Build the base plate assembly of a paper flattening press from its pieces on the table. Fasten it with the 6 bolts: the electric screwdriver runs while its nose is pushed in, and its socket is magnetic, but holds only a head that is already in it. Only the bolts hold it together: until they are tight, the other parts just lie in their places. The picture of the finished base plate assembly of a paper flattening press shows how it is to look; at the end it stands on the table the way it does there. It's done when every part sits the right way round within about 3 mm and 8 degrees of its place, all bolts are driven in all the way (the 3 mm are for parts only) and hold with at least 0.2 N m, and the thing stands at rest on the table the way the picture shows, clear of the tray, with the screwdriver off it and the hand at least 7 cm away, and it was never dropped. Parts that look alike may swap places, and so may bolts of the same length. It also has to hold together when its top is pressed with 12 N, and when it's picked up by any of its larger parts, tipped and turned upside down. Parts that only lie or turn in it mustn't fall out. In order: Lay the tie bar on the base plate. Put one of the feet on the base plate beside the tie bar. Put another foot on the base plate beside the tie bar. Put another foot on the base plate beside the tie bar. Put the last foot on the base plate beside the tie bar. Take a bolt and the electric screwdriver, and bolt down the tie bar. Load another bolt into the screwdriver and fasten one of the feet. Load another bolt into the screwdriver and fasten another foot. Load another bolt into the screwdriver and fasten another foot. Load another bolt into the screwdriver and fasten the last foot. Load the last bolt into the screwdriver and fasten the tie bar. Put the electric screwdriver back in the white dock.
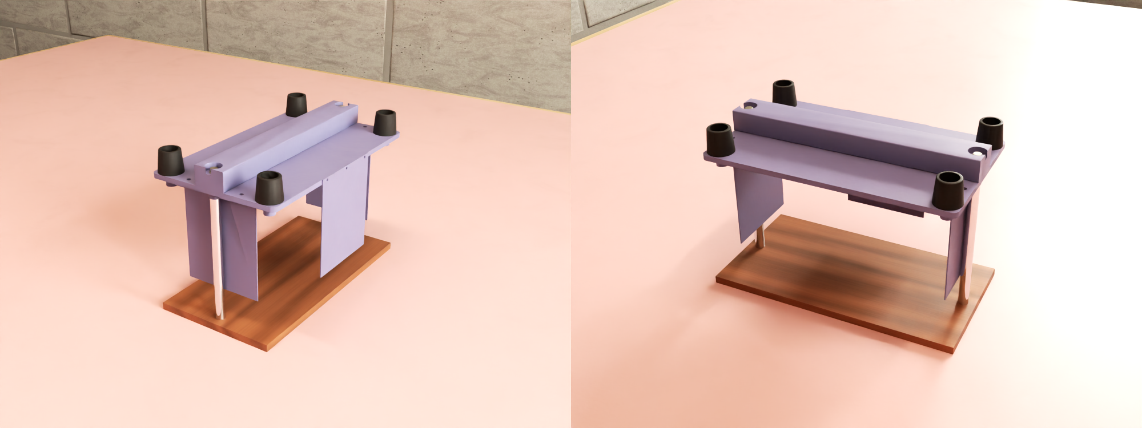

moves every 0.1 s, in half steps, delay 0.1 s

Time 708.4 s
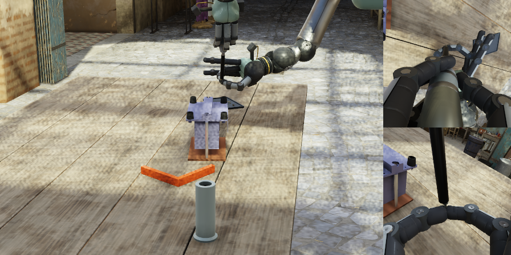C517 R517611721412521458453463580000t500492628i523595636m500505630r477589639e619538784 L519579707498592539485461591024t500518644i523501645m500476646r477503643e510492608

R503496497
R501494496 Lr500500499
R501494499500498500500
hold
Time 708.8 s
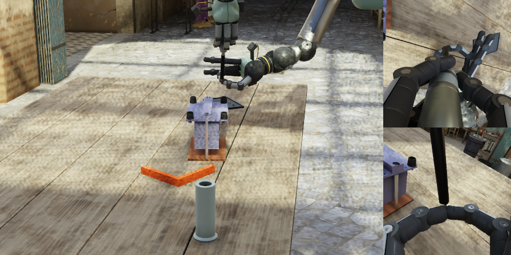C517 R518610720412521458453464580000t500492628i523595636m500505630r477589639e619538785 L519579707498592539485461591024t500518644i523501645m500476646r477503643e510492608

R500496497500498500500
R500498494 Lr500500501
Rt500502499
R504498496501498499500
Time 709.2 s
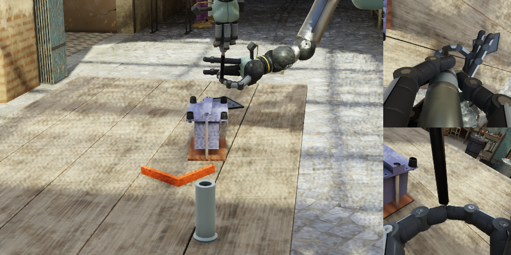C517 R517610720412521457452464580000t500492628i523595636m500505630r477589639e618538785 L519579707498592539485462591024t500518644i523501645m500476646r477503643e510492608

hold
R503496497 Lr500500499
R503496497
hold
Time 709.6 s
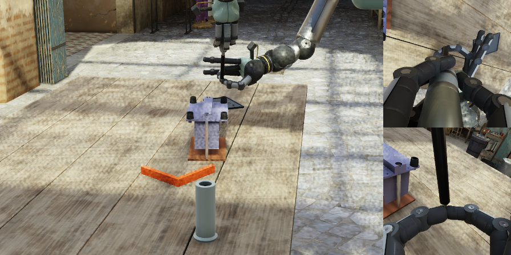C517 R518610720413522456451464579000t500492629i523595636m500505630r477589639e619537785 L519579707498592539485462591024t500518644i523501645m500476646r477503643e510492608

R501496499
R501496499500498500500
Lr500500501
R499498499500498500500
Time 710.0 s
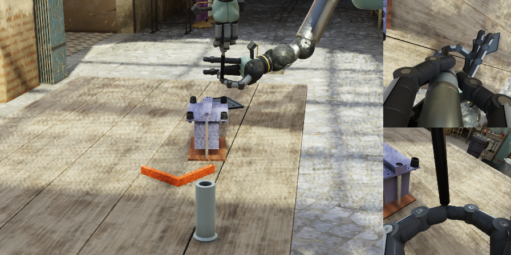C517 R518610720413522455450464579000t500492629i523595636m500505631r477589639e619537785 L519579707498592539485462591024t500518644i523501645m500476646r477503643e510492608

R500498497
R501496496
Lr500500499
R501496496
hold
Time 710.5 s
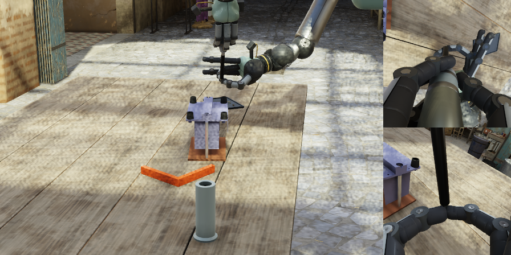C517 R517610720414522455450464579000t500492629i523595636m500505631r477589639e618537785 L519579707498592539485462591024t500518644i523501645m500476646r477503643e510492608

hold
hold
Lr500500501
hold
hold
hold
Lr500500499
hold
hold
hold
hold
Lr500500501
hold
hold
hold
Lr500500499
hold
hold
hold
hold
Lr500500501
hold
hold
hold
hold
Lr500500499
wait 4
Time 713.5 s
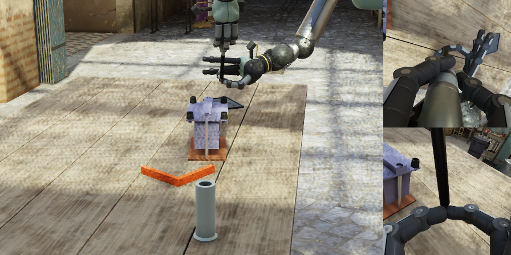C517 R517610720414522455450464579000t500492629i523595636m500505631r477589639e618537785 L519579707498592539485462591024t500518644i523501645m500476646r477503643e510492608

hold
Lr500500501
hold
hold
hold
hold
Lr500500499
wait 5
Lr500500501
hold
hold
hold
Lr500500499
hold
hold
hold
hold
Lr500500501
hold
hold
hold
hold
Lr500500499
hold
hold
hold
hold
Lr500500501
hold
hold
hold
Lr500500499
hold
hold
hold
hold
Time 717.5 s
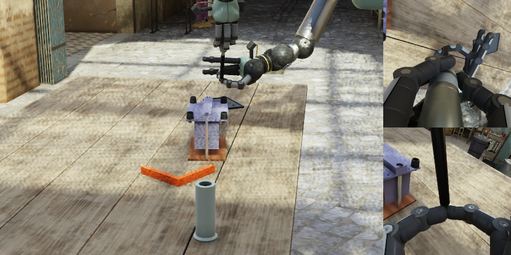C517 R517610720414522455450464579000t500492629i523595636m500505631r477589639e618537785 L519579707498592539485462591024t500518644i523501645m500476646r477503643e510492608

Lr500500501
hold
hold
hold
Lr500500499
hold
hold
hold
Lr500500501
hold
hold
hold
Lr500500499
hold
hold
hold
hold
Lr500500501
hold
hold
hold
hold
Rt500503498 Lr500500499
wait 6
Lr500500501
hold
hold
hold
hold
Lr500500499
hold
hold
hold
hold
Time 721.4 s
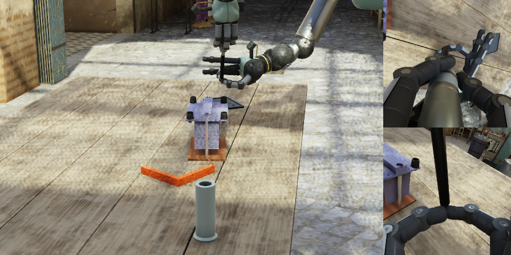C517 R517610720414522455450464579000t500492629i523595636m500505631r477589639e618537785 L519579707498592539485462591024t500518644i523501645m500476646r477503643e510492608

hold
hold
Lr500499501
hold
hold
hold
Lr500500499
hold
hold
Li500500499r500499501
hold
hold
Li500499501
hold
hold
hold
hold
hold
hold
Lr500501500
hold
hold
Lr500499500
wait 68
Rr500499500
R501500499i500499501r500498501
R501502499i500498501r500497502
R503504500t500502498r500497502
R501504501m500497498r500498501
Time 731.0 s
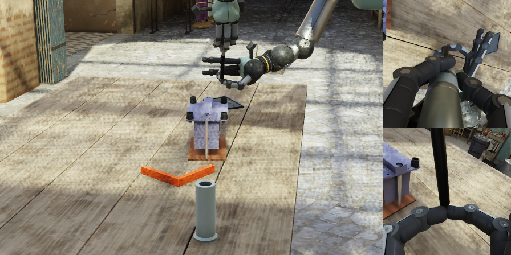C517 R517610720414522455450464579000t500492629i523592638m500505631r477586641e618537785 L519579707498592539485462591024t500518644i523500645m500476646r477503643e510492608

R503506503t500502499i500497502
R500510503i500496502r500501499
R497512503i500497502m500498499r500503498
R494510503
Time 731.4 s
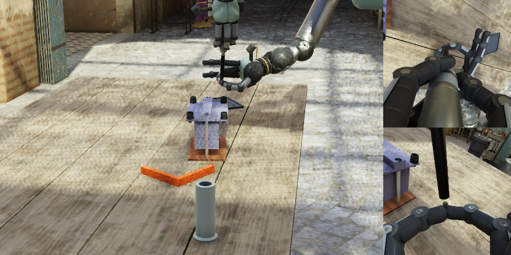C517 R517613721414522455450464579000t500491629i523589639m500505631r477586641e618538784 L519579707498592539485461591024t500518644i523500645m500476646r477503643e510492608

R493506505r500503498
R494502503
Ri500501499r500502499
hold
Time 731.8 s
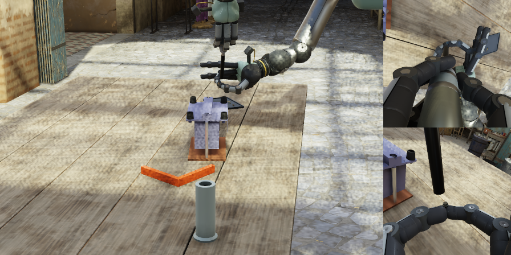C517 R516614722414522455450464579000t500492629i523589639m500505631r477589639e617539784 L519579707498592539485461591024t500518644i523500645m500476646r477503643e510492608

hold
hold
hold
Rr500501500
Ri500501500
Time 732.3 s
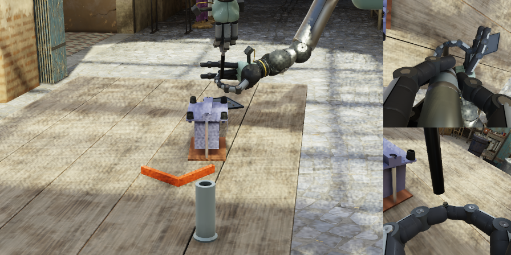C517 R516614722414522455450464579000t500492629i523590639m500505631r477591638e617539784 L519579707498592539485461591024t500518644i523500645m500476646r477503643e510492608

hold
Rr500502499
Ri500500499r500503498
Ri500502499r500504497
Ri500501499
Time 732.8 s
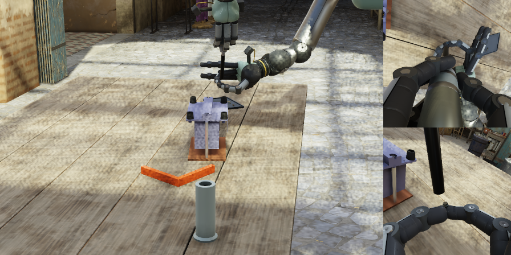C517 R516614722414522455450464579000t500492629i523591638m500505631r477594637e617539784 L519579707498592539485461591024t500518644i523500645m500476646r477503643e510492608

Ri500499500
Ri500502498
hold
hold
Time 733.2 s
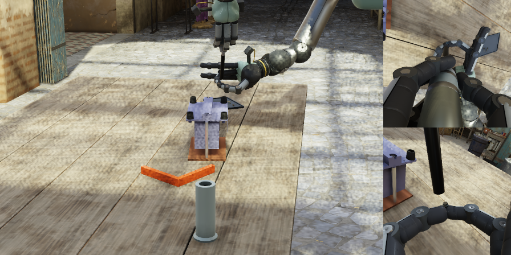C517 R516614722414522455450464579000t500492629i523590639m500505631r477595636e617539784 L519579707498592539485461591024t500518644i523500645m500476646r477503643e510492608

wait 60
Lr500499501
hold
hold
hold
hold
hold
hold
hold
hold
hold
hold
hold
hold
hold
hold
hold
hold
hold
hold
hold
Lr500500499
hold
hold
Lr500499501
hold
hold
hold
hold
hold
hold
hold
hold
hold
hold
hold
hold
hold
hold
hold
hold
hold
Lr500500499
hold
hold
Lr500499501
hold
hold
hold
hold
hold
hold
hold
hold
hold
hold
hold
hold
hold
hold
hold
hold
hold
hold
hold
hold
hold
hold
hold
hold
hold
hold
hold
hold
hold
hold
hold
hold
hold
Lr500501500
hold
hold
Lr500499500
hold
hold
hold
hold
hold
hold
hold
hold
hold
hold
hold
hold
hold
hold
hold
hold
hold
hold
hold
hold
hold
hold
hold
hold
Rm500497498
R506496497t500503498m500495497
R510494495500502500500i500504497r500500499
R511490494500504500500
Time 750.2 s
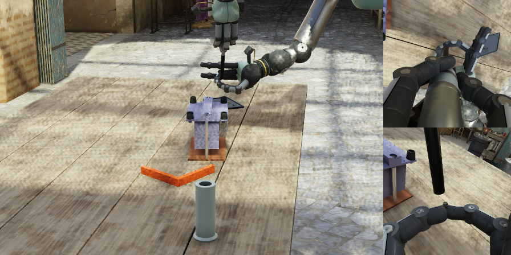C517 R516614722414522455450464579000t500492629i523591639m500505631r477595636e618539784 L519579707498592539485461591024t500518644i523500645m500476646r477503643e510492608

R511488491
R508488491
R505488491500502503500r500504497e494496503
R503490494
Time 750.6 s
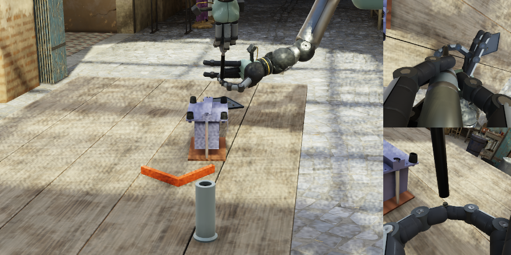C517 R518612721413522457451464580000t500492628i523592638m500505631r477590639e618538785 L519579707498592539485461591024t500518644i523500645m500476646r477503643e510492608

R500492494500500500500
hold
hold
hold
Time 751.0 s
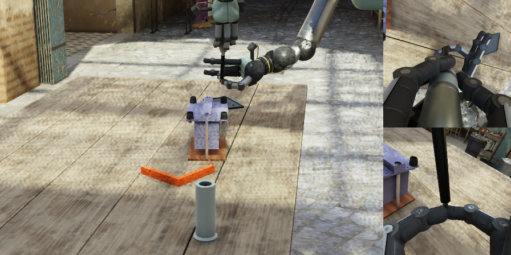C517 R518611720412522457452464580000t500492628i523592638m500505630r477592638e618538785 L519579707498592539485461591024t500518644i523500645m500476646r477503643e510492608

hold
hold
hold
hold
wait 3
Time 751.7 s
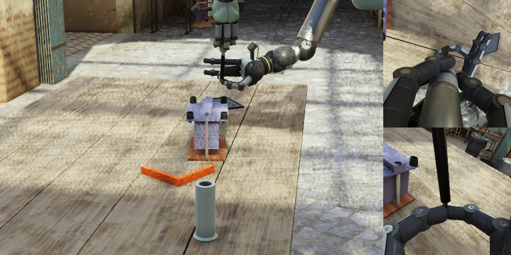C517 R518611720412522457452464580000t500492628i523592638m500504630r477593637e618538785 L519579707498592539485461591024t500518644i523500645m500476646r477503643e510492608

hold
hold
hold
hold
hold
Li500499501
hold
hold
Li500499500
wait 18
R503494497
R503492497
R503494497
R503496497
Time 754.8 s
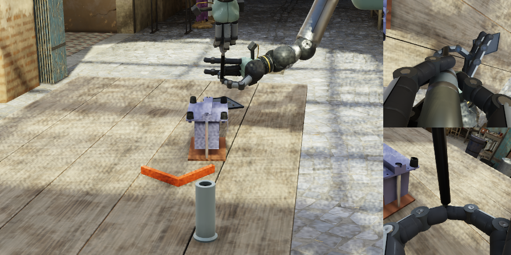C517 R518610720412522457452464580000t500492628i523592638m500504630r477593637e618537785 L519579707498592539485461591024t500518644i523500645m500476646r477503643e510492608

R501494499
R500494500500498500500
R500494497
R500496497500498500500
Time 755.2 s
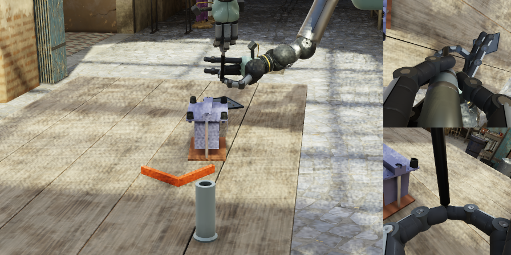C517 R518609720413522456451464579000t500492628i523593638m500504630r477593637e618536785 L519579707499592539485461591024t500518644i523500645m500476646r477503643e510492608

R501498496
R503500497
R504500496501498499500
hold
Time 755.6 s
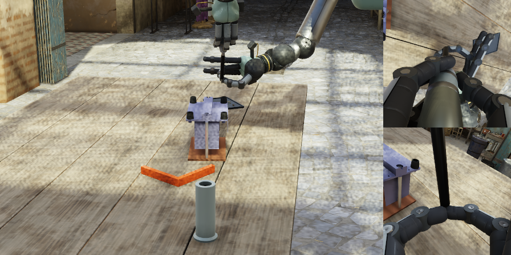C517 R518609720413522455450464579000t500492628i523593638m500505630r477593637e618536785 L519579707499592539485462591024t500518644i523500645m500476646r477503643e510492608

R504498498m500495497
R503498500i500501499m500494496r500500499
R503496500t500504498i500499500m500493496r500499500
Ri500499501m500492495r500499501
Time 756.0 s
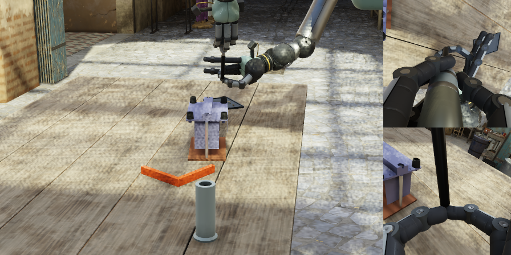C517 R518609720414523455450464579000t500492628i523592638m500505630r477591638e618536786 L519579707499592539485462591024t500518644i523500645m500476646r477503643e510492608

R501498499500498500500i500499500r500499500
R500498497
R500498497500498500500i500501500
hold
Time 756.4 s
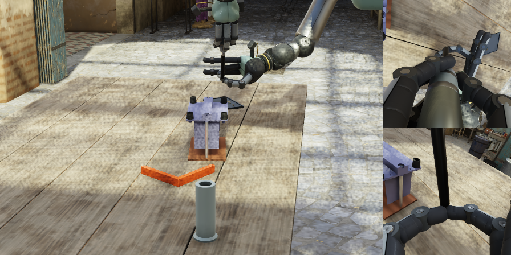C517 R518609720414523454449464578000t500492629i523586642m500504631r477586642e618536786 L519579707499592539485461591024t500518644i523500645m500476646r477503643e510492608

R503496497r500504498 Lr500499501
R504496496i500499500
Ri500497502
R501496496i500496502
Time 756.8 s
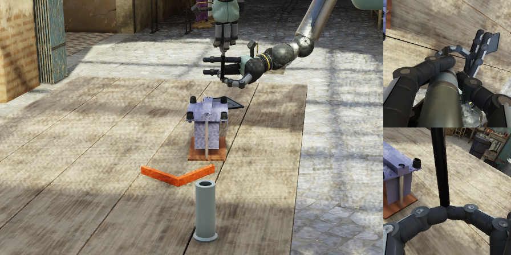C517 R518609720414523454448465578000t500492629i523587641m500504631r477588641e618535786 L519579707499592539485462591024t500518644i523500645m500476646r477503644e510492608

Ri500496502r500499500
Ri500498501
Ri500497501r500498501
Ri500497501r500496502
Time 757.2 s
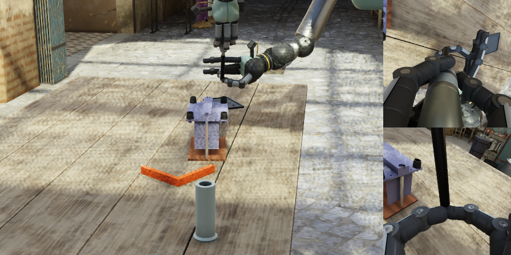C517 R518609720414523454448465578000t500492629i523583643m500504631r477587641e618535786 L519579707499592539485462591024t500518644i523500645m500476646r477503644e510492608

Rr500495503 Lt500483493
Ri500496502
Rr500497502
hold
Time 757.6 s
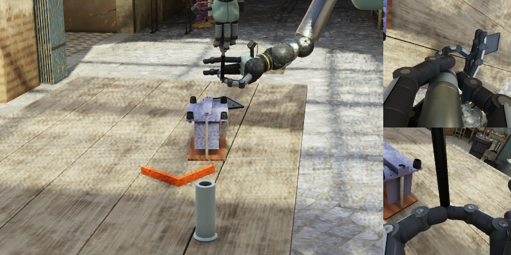C517 R518609720414523454448465578000t500492629i523579645m500504631r477582644e618535786 L519579707499592539485462591024t500518644i523500645m500476646r477503644e510492608

Rr500499500
Rr500501499
Rr500501499
Rr500499500
Rr500497501
Rr500497501
Rr500498501
Lr500500499
hold
Rr500499500
Lr500499501
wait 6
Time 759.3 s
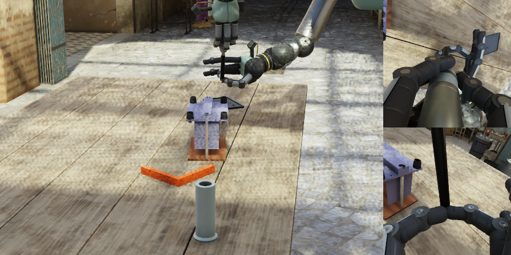C517 R518609720414523454448465578000t500492629i523577645m500504631r477577645e618535786 L519579707499592539485462591024t500518644i523500645m500476646r477503643e510492608

hold
hold
hold
hold
hold
hold
hold
hold
hold
hold
hold
hold
hold
hold
hold
hold
hold
hold
hold
hold
hold
hold
hold
hold
hold
hold
hold
hold
hold
hold
hold
hold
hold
hold
hold
hold
hold
hold
hold
hold
hold
hold
hold
hold
hold
hold
Lr500501500
hold
hold
Lr500499500
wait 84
Lr500499501
hold
hold
hold
hold
hold
hold
hold
hold
hold
hold
hold
hold
hold
hold
hold
hold
hold
hold
Lr500500499
hold
hold
Lr500499501
hold
hold
hold
hold
hold
hold
hold
hold
hold
hold
hold
hold
hold
hold
hold
hold
hold
hold
hold
hold
hold
hold
hold
hold
hold
hold
hold
hold
hold
hold
hold
hold
hold
Lr500501500
hold
hold
Lr500499500
hold
hold
hold
hold
hold
hold
hold
hold
hold
hold
hold
hold
hold
hold
hold
hold
hold
hold
hold
hold
hold
hold
hold
hold
hold
hold
hold
hold
hold
hold
hold
hold
hold
hold
hold
hold
hold
hold
hold
hold
hold
Rt500502499m500495497
Rt500501500m500499500
Rt500499500m500501500
hold
Rt500498500m500502500
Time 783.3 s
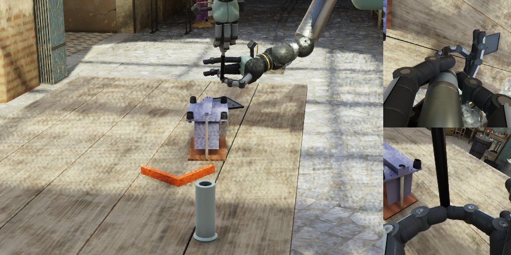C517 R518609720414523454448465578000t500492629i523577645m500505631r477577645e618535786 L519579707499592539485462591024t500518644i523500645m500476646r477503643e510492608

hold
Rt500495500i500502499m500505500r500502499
Rt500491500i500512493m500508500r500512494
Rt500490500i500517490r500517491
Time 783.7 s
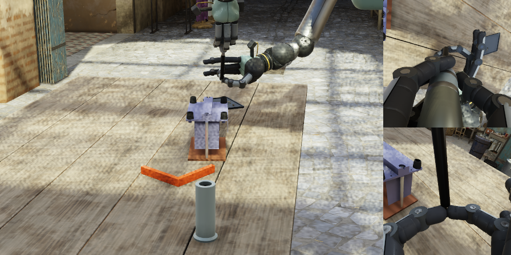C517 R518609720414523454448465578002t500489629i523578645m500508631r477578644e618535786 L519579707498592539485462591024t500518644i523500645m500476646r477503643e510492608

Rt500494500i500516490r500514492
Rt500499500i500512492r500513491
Rt500502500i500509493r500510492
Ri500507495
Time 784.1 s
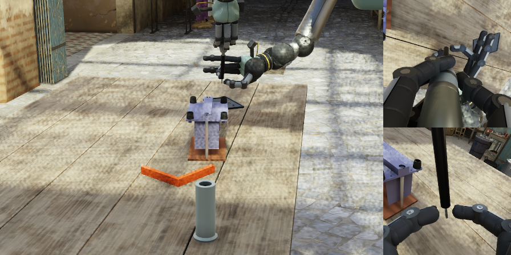C517 R518609720414523454448465578014t500482629i523597634m500514631r477597634e618535786 L519579707498592539485462591024t500518644i523500645m500476646r477503643e510492608

Rt500502500
hold
Ri500501499r500501499
R504500498 L501494496
R509500503 L500490494500502500500
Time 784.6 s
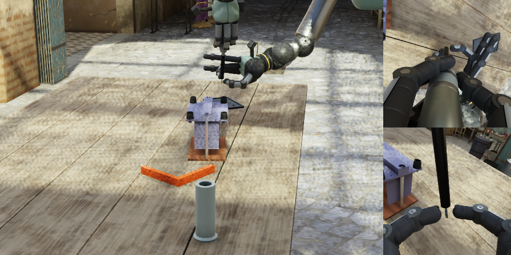C517 R518609720414523454448465578012t500484629i523602629m500514631r477602629e618535786 L519579707498592539485461591024t500518644i523500645m500476646r477503643e510492608

R514500508501500499500 L497484489496508502500
R520498516503498497500 L486480476490520507500
R526502527508498494500 L469480463482536513500
R524508539517498488500 L451484449474552517500
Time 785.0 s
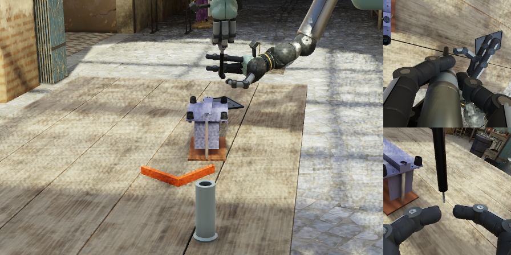C517 R521609723415525453447464577012t500484629i523603629m500514631r477602629e621532787 L517576704499594534496466594024t500518644i523500645m500476646r477503643e511486608

R517516552525494479500 L443488441468566517500
R512522566534492472500 L440492439465572514500
R511526576540490466500 L443494444466568510500
R513528583545486460500 L454498455472554507500
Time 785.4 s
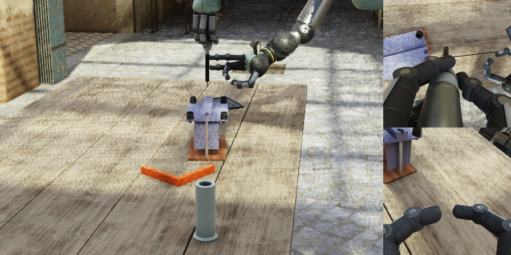C517 R525614736423548458438459566012t500484629i523603629m500514631r477602629e624520791 L504575691500599511545490589024t500518644i523500645m500476646r477503643e515476615

R513528586547482459500 L470502467480540504500
R507528583544482459500 L488506481489522503500
R503532579542480457500 L498508493
R503536579542478455500
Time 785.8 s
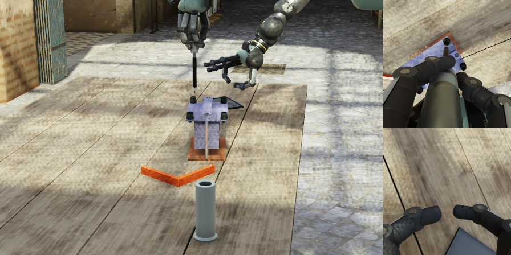C517 R528622755447580471419462544012t500484629i523603629m500514631r477602629e620516792 L498576686498600499566502575024t500518644i523500645m500476646r477503643e518474620

R504536581538476453500e419526490 L501498499500500500500
R507536578535476453500
R508536570532478456500
R508538559525480461500 L504498496
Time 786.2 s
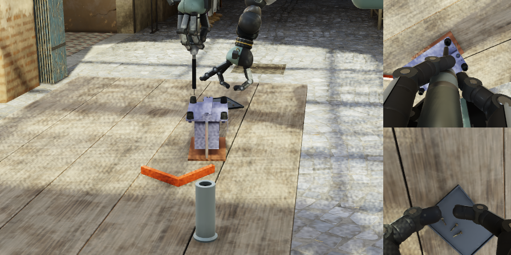C517 R530631773481597488404483521012t500484629i523603629m500514631r477602629e604521789 L498576686499600499566502575024t500518644i523500645m500476646r477503643e518474620

R507536545520484470500
R507534525513490480500
R505530510508494488500
R501520501
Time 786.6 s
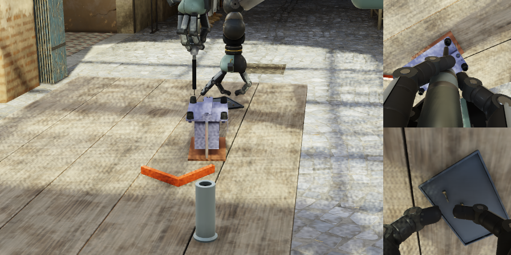C517 R531639782501600499400501510012t500484629i523603629m500514631r477602629e592526785 L498577686499600499566502575024t500518644i523500645m500476646r477503643e518474620

R503512497
hold
hold
hold
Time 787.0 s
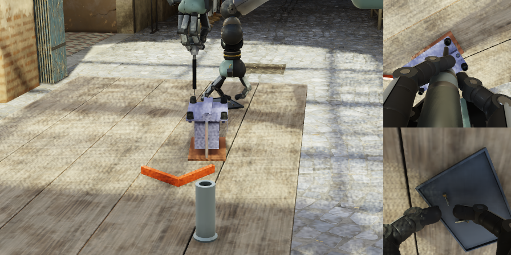C517 R531641782502600500400502509012t500484629i523603629m500514631r477602629e591527784 L498576686498600499566502575024t500518644i523500645m500476646r477503643e518474620

hold
hold
hold
hold
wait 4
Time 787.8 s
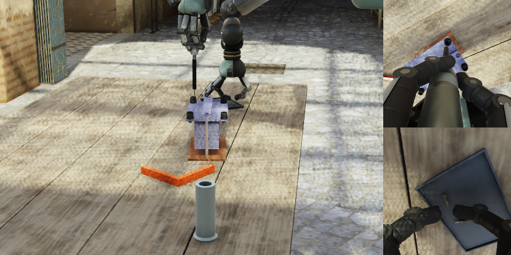C517 R531641782502600500400502509012t500484629i523603629m500514631r477602629e591527784 L498577686499600499566502575024t500518644i523500645m500476646r477503643e518474620

hold
hold
hold
hold
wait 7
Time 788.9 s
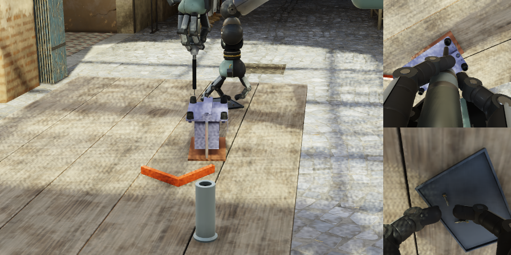C517 R531641782502600500400502509012t500484629i523603629m500514631r477602629e591527784 L498577686499600499566502575024t500518644i523500645m500476646r477503643e518474620

hold
hold
hold
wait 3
Lr500499501
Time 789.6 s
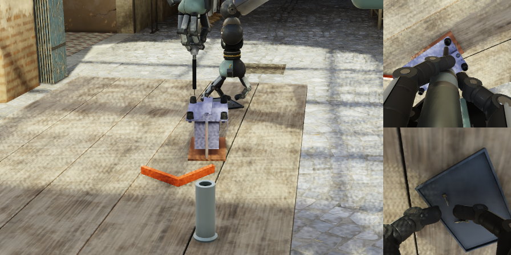C517 R531641782502600500400502509012t500484629i523603629m500514631r477602629e591527784 L498577686499600499566502575024t500518644i523500645m500476646r477503644e518474620

hold
R501498499t500501500m500499500
R501502499
R500504497
R500504497
R501504499
R501506499
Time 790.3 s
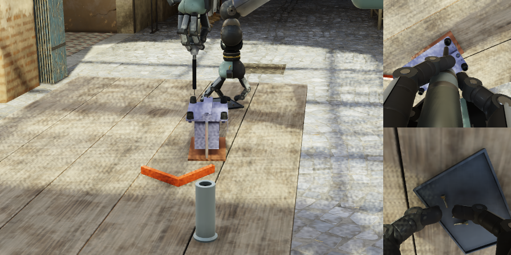C517 R531642782502600500400502509011t500485629i523603629m500513631r477602629e590528783 L498577686499600499566502575024t500518644i523500645m500476646r477503644e518474620

R500506500
R501506499
R501504499
R501502496
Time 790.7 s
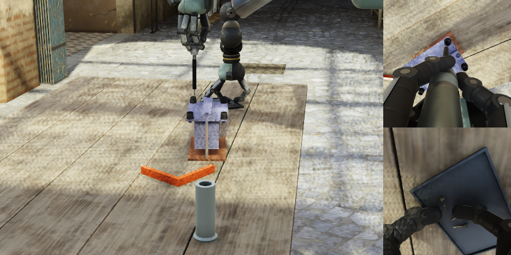C517 R531644782502600500400502509011t500485629i523603629m500513631r477602629e590529783 L498577686499600499566502575024t500518644i523500645m500476646r477503644e518474620

R500500497
R500500497
R501500499
R501500499
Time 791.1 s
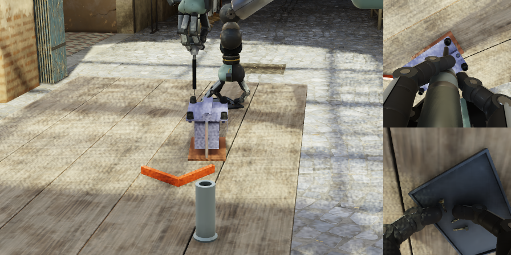C517 R530645782502600500400502509011t500485629i523603629m500513631r477602629e589530782 L498577686499600499566502575024t500518644i523500645m500476646r477503644e518474620

R501500499
R501500499
Lr500500499
R503498497
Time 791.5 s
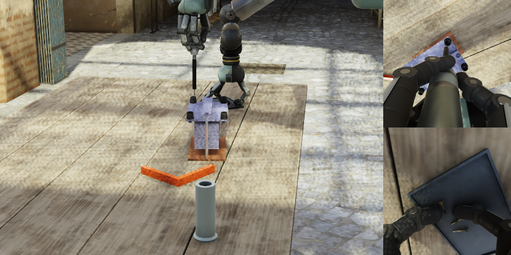C517 R530646782502600500400502509011t500485629i523603629m500513631r477602629e589530782 L498577686499600499566502575024t500518644i523500645m500476646r477503643e518474620

R503500497
R503502497 Lr500499501
hold
R503496497
hold
